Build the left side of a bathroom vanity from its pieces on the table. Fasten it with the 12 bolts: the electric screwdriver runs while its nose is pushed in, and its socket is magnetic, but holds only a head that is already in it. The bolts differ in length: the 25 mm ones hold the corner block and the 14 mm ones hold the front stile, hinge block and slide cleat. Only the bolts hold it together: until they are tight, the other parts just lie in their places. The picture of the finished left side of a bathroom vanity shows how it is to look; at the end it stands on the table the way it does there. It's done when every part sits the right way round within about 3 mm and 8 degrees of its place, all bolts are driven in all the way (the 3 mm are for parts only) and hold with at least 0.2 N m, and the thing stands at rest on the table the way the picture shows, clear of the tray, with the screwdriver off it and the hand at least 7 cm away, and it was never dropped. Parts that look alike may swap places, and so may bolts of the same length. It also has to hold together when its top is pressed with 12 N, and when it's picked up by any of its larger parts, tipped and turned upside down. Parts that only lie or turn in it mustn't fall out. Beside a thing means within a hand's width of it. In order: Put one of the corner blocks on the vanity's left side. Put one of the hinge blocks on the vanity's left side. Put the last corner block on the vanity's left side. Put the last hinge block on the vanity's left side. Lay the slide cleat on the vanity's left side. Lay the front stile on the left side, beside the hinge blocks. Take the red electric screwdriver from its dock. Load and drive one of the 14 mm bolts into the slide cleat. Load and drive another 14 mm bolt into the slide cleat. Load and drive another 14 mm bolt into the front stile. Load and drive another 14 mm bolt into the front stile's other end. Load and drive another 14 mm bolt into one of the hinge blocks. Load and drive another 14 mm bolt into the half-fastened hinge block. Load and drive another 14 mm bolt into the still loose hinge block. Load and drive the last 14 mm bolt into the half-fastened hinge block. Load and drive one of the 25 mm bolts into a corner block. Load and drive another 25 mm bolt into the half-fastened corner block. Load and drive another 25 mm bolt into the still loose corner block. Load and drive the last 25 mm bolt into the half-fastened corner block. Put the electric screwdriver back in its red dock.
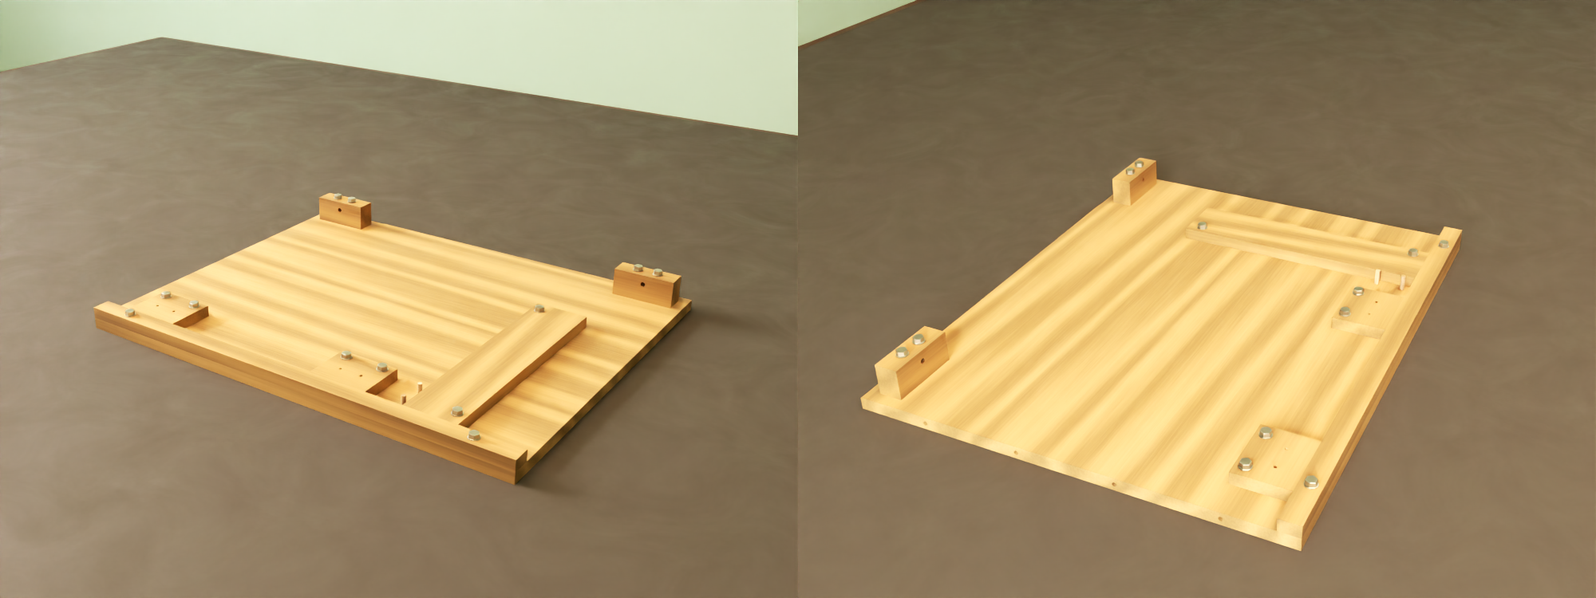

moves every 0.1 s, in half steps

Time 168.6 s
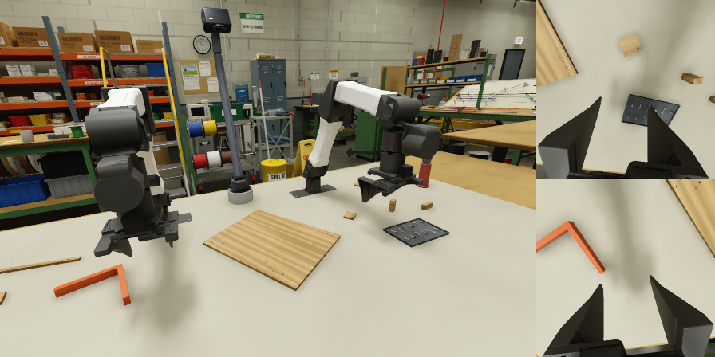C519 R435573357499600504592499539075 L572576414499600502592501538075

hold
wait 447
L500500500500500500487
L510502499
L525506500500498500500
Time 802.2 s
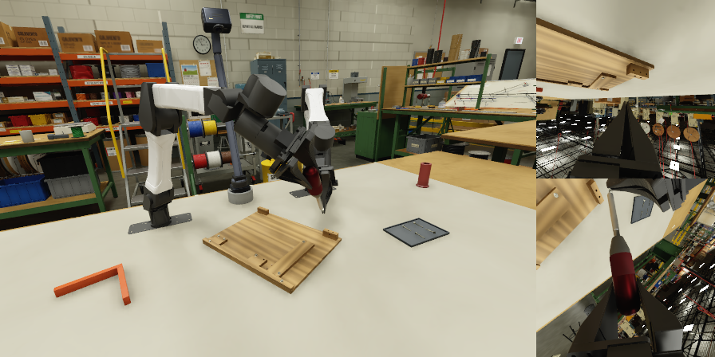C519 R523548376578560486557440556035 L533580404483560422594487470001

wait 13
L497498499
L496492499
L493488498
L494488496
R516450499494498483500 L496490493
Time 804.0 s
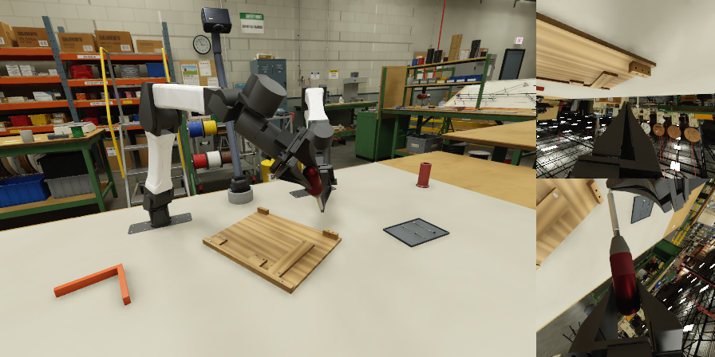C519 R523548376578560486557440556035 L533579403483560422594487469001

R516456503497498484500 L496486489494500500500
R514462510500496487500 L495478485492500501500
R513466513502494487500 L493474479488500502500
R513468519504492488500 L493470473486502503500
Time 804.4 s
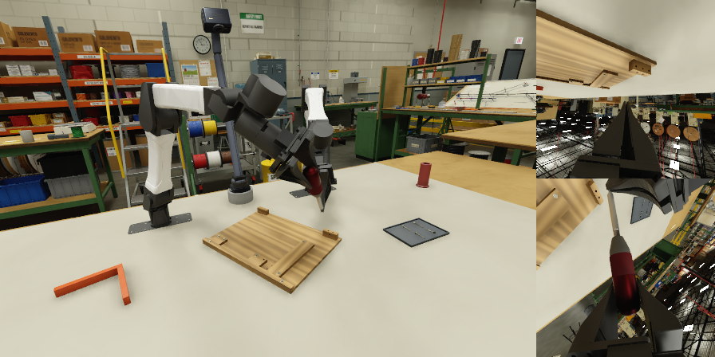C519 R523548376579560486556439556035 L532578403483560422594487470001

R514468523504492488500 L493470473490502501500
R515468527506492487500 L493470473494500500500
R515470531509490489500 L492464469496500499500
R516472535511490488500 L489460466494500500500
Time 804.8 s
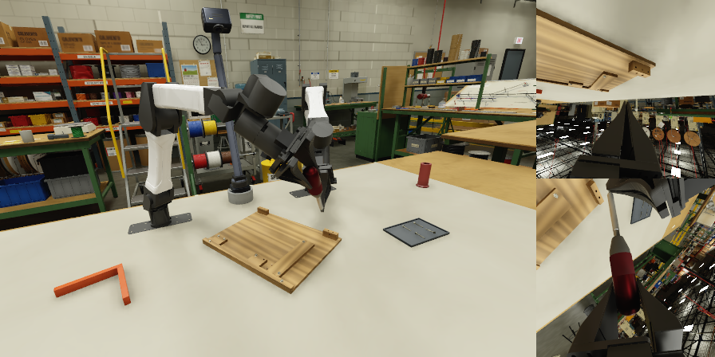C519 R523548376579560487556439556035 L532579403485565425594487470001

R513472540511486488500 L489456461492504501500
R512472542512482485500 L490452457489508504500
R513472544511478482500 L490452457485512507500
R513470546508474478500 L488452458483516512500
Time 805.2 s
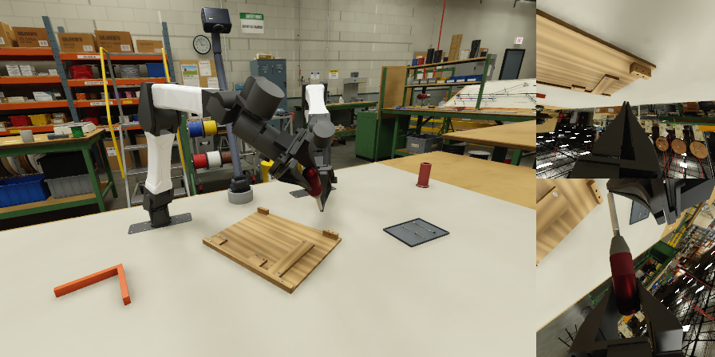C519 R523548376581558489552438558035 L532579403482570431593490466001

R516468547504472475500 L490454459482520515500
R515466546504470473500 L490454459482522516500
R513466544504468473500 L490454459482524516500
R513466544504468473500 L489456460482524516500
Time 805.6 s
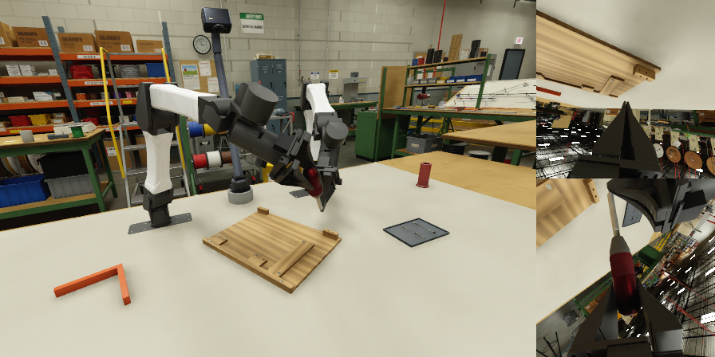C519 R524548376587550496540436566035 L532579403468570436589500455001

R512466542502468474500 L489458460482524516500
R512468542502468474500 L489462461484524516500
R511472540502468474500 L490462463485526518500
R511478539503468476500 L490464465485526518500
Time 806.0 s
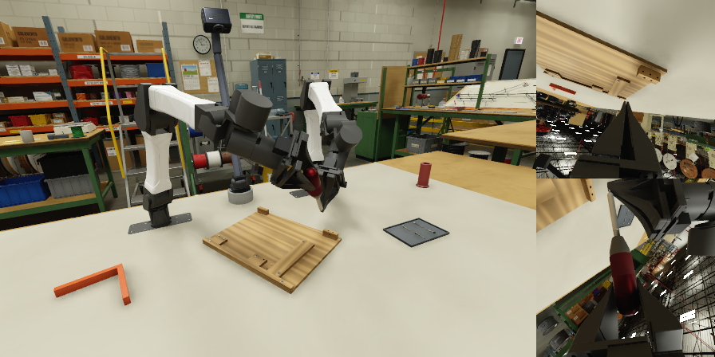C519 R524548376591541505525436572035 L532579403454569444583511445001

R510478537503468476500 L490464465485524518500
R510478535503470478500 L492466465486522515500
R507484534503476484500 L490466465488520508500
R506490532505480490500 L490468465492516501500
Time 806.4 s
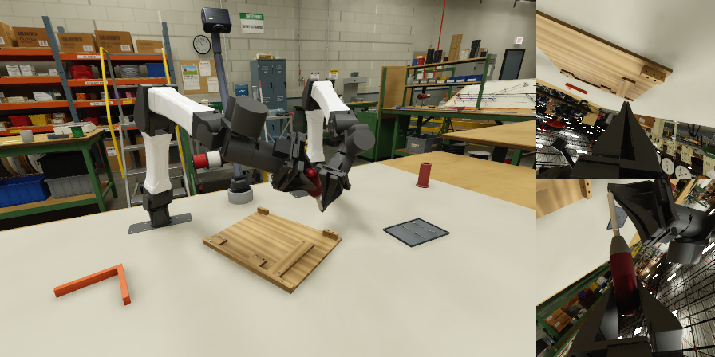C519 R524548376593534512513437576035 L532578403444568453576518437001

R506494530504484494500 L493468466494512496500
R504498524505488496500 L494468468494510494500
R505486515499490492500 L497476478496506495500
R506470504496492489500 L499488490499502498500
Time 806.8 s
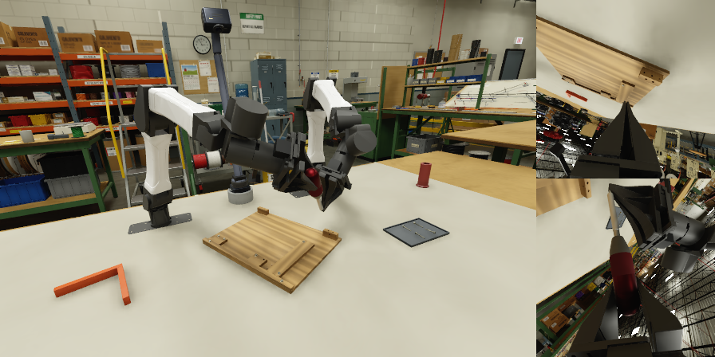C519 R524547376594533512512437577035 L532578403446574460575520437001

R506460498491496486500 L498498501502500499500
R506450494488496483500 L499508511508500497500
R506448494 L500510513508500499500
L500508513508500499500
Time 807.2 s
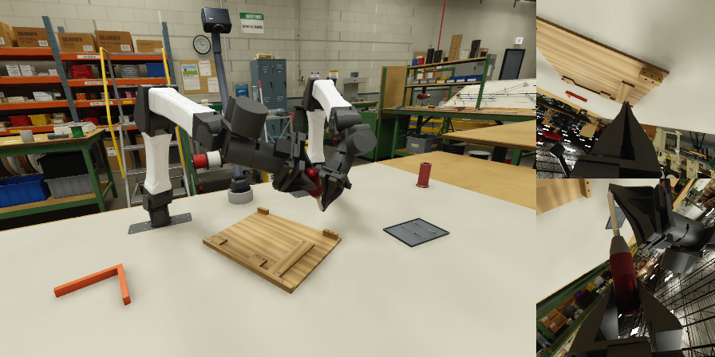C519 R524547376594533512512437577035 L532578403447575460575520437001

R508448493
R508446493488498483500
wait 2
R508448491
L499508511506500500515
R507448496491498484500 L497504505504500499510
R506450500493496485500 L496500499502500499500
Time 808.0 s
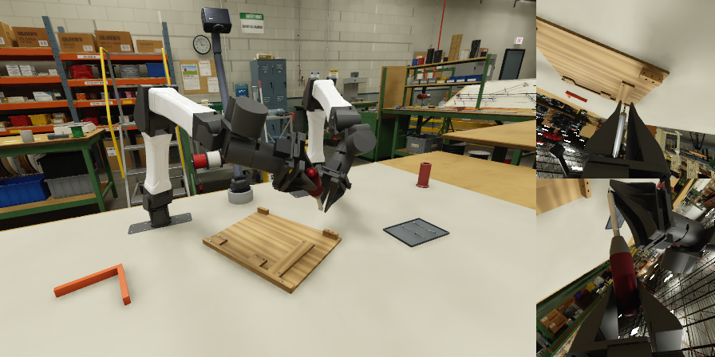C519 R524547376594533513511437577035 L532578403447575460575520437012

L497500499500500500500
hold
hold
hold
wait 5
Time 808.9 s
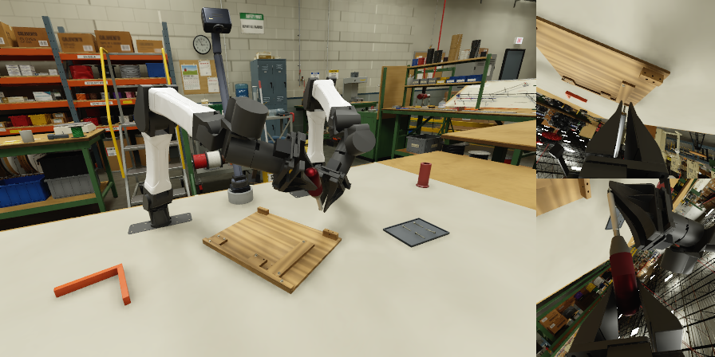C519 R524547376594533513511437577035 L532578403447575460575520437011

hold
hold
hold
hold
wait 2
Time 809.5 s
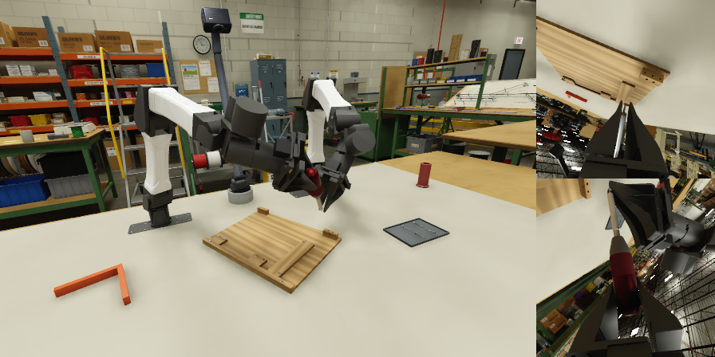C519 R524547376594533513511437577035 L532578403447575460575520437011

hold
hold
hold
hold
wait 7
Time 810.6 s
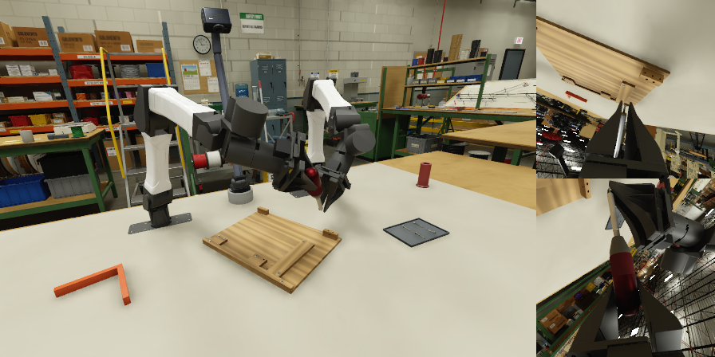C519 R524547376594533513511437577035 L532578403447575460575520437011

hold
hold
hold
hold
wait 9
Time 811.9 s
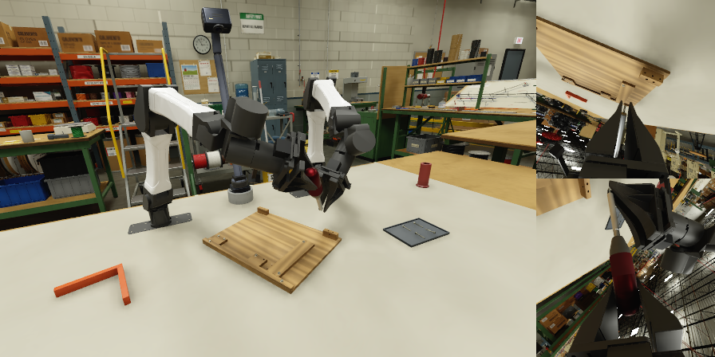C519 R524547376594533513511437577035 L532578403447575460575520437011

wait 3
R506450498 L503496501
R504446499 L508490504
R503442497491498486500 L521486506502496499500
R502438493489502487500 L544488504507488496500
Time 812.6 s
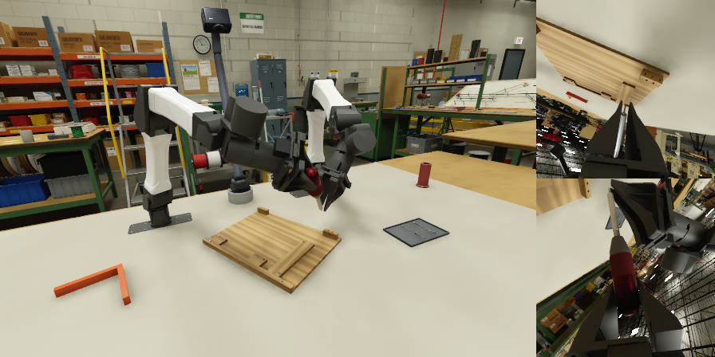C519 R524547376594533513512437577035 L533578404447575461575520437011

R500440494485508492500 L569494498515476493513
R497446497480516498500 L589500489522466491500
R487452494472528505500 L604512484530456488500
R480456496465536510500 L618522486534450489500
